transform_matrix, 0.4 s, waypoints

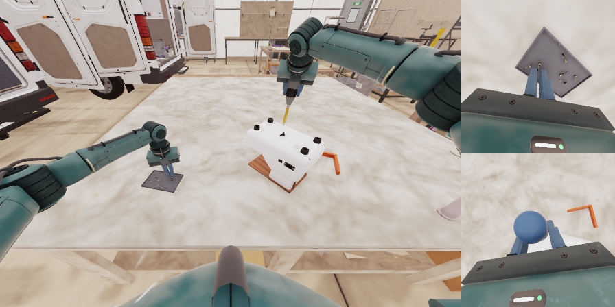R 697 -226 332, 57 -22 -79, -36 -93 0, 36. L 563 259 35, 0 0 -100, -25 97 0, 6. Base. Head 0 40. Camera 115 0 523, 77 0 -64, 0 -100 0
right matrix: 0.740 -0.360 0.568 0.697 -0.285 -0.933 -0.220 -0.226 0.610 0.001 -0.793 0.332; gripper: 0.036
left matrix: -0.969 -0.247 -0.002 0.563 -0.247 0.969 -0.003 0.259 0.002 -0.003 -1.000 0.035; gripper: 0.006
base: 0.000 0.000 0.000
head: 0.001 0.698

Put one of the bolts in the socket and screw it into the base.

right matrix: 0.740 -0.359 0.568 0.697 -0.285 -0.933 -0.219 -0.226 0.609 0.000 -0.793 0.330; gripper: 0.026
left matrix: -0.969 -0.247 -0.001 0.563 -0.247 0.969 -0.003 0.259 0.002 -0.003 -1.000 0.036; gripper: 0.008
